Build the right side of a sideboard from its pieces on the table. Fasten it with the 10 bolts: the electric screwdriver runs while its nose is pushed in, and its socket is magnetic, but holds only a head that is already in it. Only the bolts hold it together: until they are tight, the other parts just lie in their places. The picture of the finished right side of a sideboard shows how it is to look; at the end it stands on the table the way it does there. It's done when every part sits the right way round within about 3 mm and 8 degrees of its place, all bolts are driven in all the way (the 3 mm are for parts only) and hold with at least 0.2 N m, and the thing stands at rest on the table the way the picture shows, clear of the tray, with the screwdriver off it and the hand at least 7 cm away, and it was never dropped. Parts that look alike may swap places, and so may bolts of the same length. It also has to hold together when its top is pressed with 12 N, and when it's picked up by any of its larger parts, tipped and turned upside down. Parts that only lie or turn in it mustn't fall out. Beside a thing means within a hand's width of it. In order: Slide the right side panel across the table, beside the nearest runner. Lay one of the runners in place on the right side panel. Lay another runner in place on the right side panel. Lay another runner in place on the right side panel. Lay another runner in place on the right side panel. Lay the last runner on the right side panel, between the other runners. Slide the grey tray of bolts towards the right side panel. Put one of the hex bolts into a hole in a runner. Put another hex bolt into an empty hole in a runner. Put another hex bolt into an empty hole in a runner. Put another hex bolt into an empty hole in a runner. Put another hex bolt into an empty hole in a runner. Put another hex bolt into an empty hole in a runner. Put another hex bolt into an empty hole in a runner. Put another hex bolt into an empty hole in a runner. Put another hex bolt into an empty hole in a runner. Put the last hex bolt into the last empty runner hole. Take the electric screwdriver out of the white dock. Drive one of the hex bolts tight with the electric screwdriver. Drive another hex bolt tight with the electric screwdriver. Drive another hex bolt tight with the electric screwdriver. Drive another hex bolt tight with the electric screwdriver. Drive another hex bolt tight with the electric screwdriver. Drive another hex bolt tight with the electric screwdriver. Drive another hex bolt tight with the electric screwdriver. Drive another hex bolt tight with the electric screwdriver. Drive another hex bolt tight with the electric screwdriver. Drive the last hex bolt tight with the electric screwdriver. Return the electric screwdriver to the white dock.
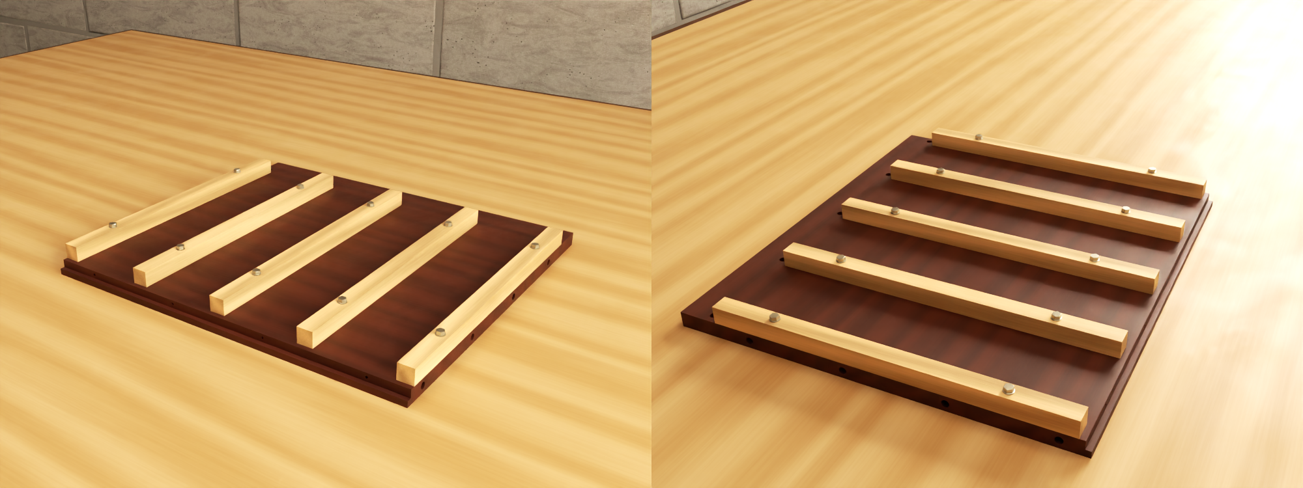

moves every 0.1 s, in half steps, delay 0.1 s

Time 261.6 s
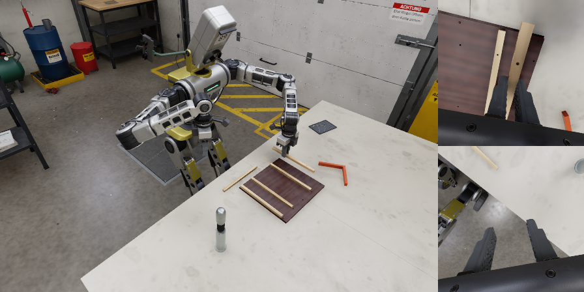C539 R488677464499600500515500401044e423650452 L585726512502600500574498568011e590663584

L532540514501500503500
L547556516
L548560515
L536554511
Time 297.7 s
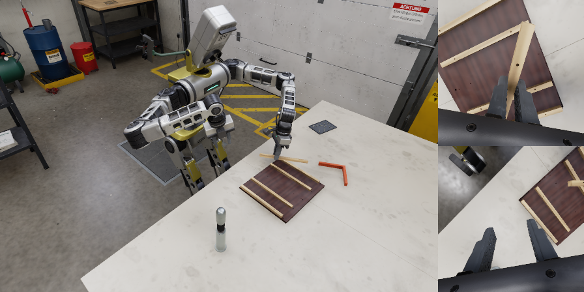C539 R505677473515597518595481523044e430647450 L568715494487598485495515599011e586656574

R450498474487522516500 L493526500504562483500
R455498477488520514500 L494528501505562484500
R460498481490518512500 L496526499507560486500
R467498485491514511500 L496522499509556487500
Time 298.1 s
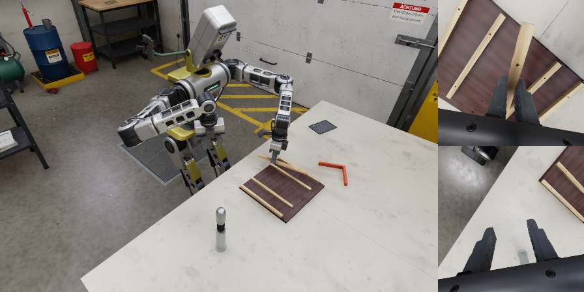C539 R494676467506600507599494508044e424646452 L567721494495600493543509590011e583657568

R474498488493510507500 L496518499508544491500
R482500491494508506500 L497514501506532494500
R491500496 L499508502502518497500
hold
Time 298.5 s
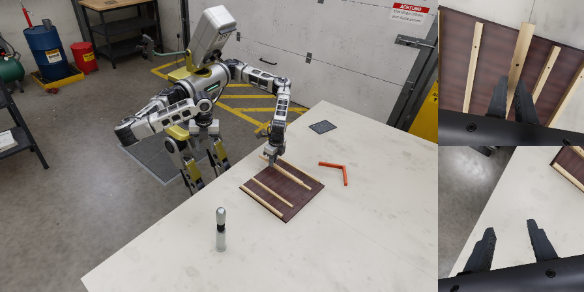C539 R488676464500600500600500499044e422646453 L566725494501600500572499569011e580658564

hold
R500500500 L500500500500500500500
hold
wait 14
L502510497
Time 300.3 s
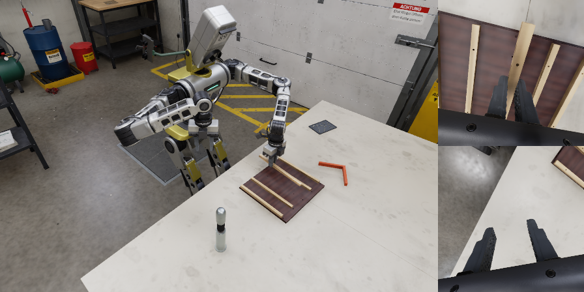C539 R488676464500600500600500499044e422646453 L566725494501600500573499568011e580658564

L506526492
L508546488499500502500
L510560485
L509560487
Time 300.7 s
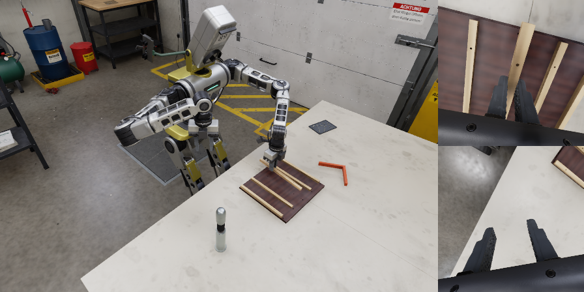C539 R488676464500600500600500499044e422646453 L567732492500600500573500568011e579662562

L506552492
L505542496
L504536498
L501524498
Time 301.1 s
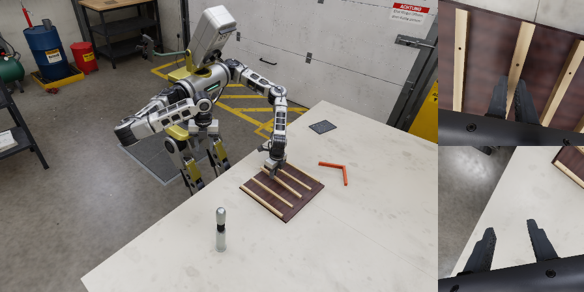C539 R488676464500600500600500499044e422646453 L569744490501600499573500568011e575669560

hold
hold
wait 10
L499502502
L501504503504500505500
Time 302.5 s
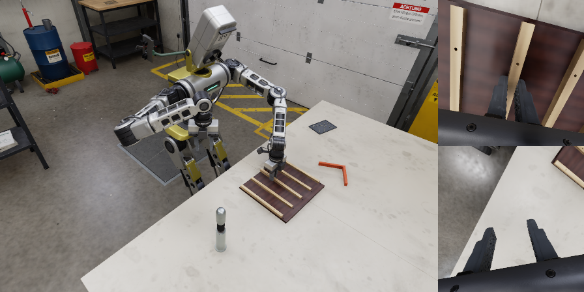C539 R488676464500600500600500499044e422646453 L569745490501600499573500568011e575670560

hold
L501504503
L502506501
L502508501503500502500
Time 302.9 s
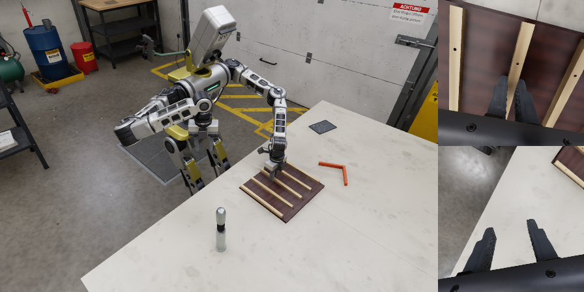C539 R488676464500600500600500499044e422646453 L569745491500600499573500568011e575670560

L502510501
L501512503
L501510503
L499512502
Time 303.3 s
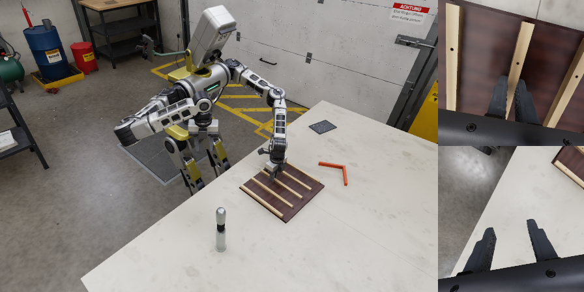C539 R488676464500600500600500499044e422646453 L570747491500600500573500568011e575671559

hold
hold
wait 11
L498506503
L498502503502500501519
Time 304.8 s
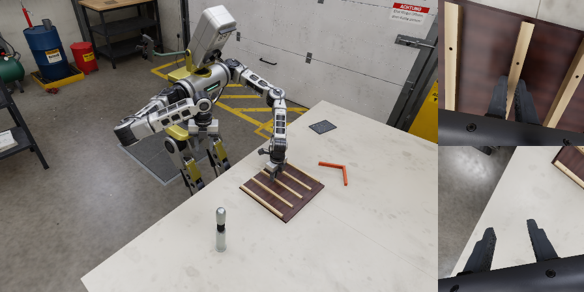C539 R488676464500600500600500499044e422646453 L570747491500600500573500568011e574671559

hold
hold
L500502500
hold
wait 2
